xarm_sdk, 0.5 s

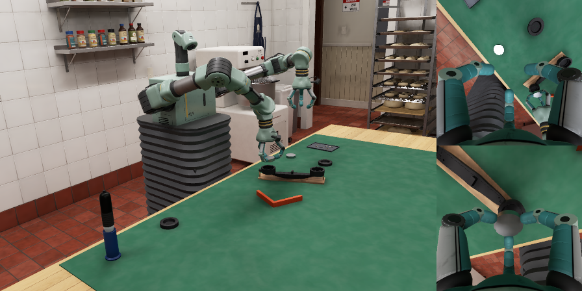R 457 73 92, 8 4 -100, -80 -59 -9, 43, tips 0 -30 133, 25 14 132, -26 14 132. L 444 376 270, 0 -1 -100, 100 0 0, 56, tips 0 36 137, 31 -18 137, -31 -18 138. Base. Camera 1351 -1278 671, -63 72 -30, 76 65 -5
right.set_servo_cartesian([457.0, 73.3, 91.8, -175.0, -1.1, -53.9])
right.set_gripper_position(259)
right.move_thumb(0.0, -30.5, 132.9)
right.move_index(25.0, 14.1, 132.2)
right.move_middle(-26.3, 14.2, 132.3)
left.set_servo_cartesian([444.2, 375.9, 270.1, 179.8, 0.3, 89.9])
left.set_gripper_position(337)
left.move_thumb(0.0, 36.4, 137.4)
left.move_index(31.1, -17.9, 137.1)
left.move_middle(-31.4, -18.1, 137.5)
base.move(0.0, 0.0, 0.0)

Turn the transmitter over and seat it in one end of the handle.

right.set_servo_cartesian([455.5, 72.3, 61.4, -170.4, -1.5, -53.9])
right.set_gripper_position(171)
right.move_thumb(0.0, -22.6, 129.3)
right.move_index(17.9, 8.2, 128.9)
right.move_middle(-17.9, 7.6, 128.1)
left.set_servo_cartesian([444.2, 375.7, 269.8, 179.8, 0.3, 89.9])
left.set_gripper_position(339)
left.move_thumb(0.0, 37.2, 137.7)
left.move_index(31.5, -18.1, 137.7)
left.move_middle(-31.6, -18.5, 137.9)
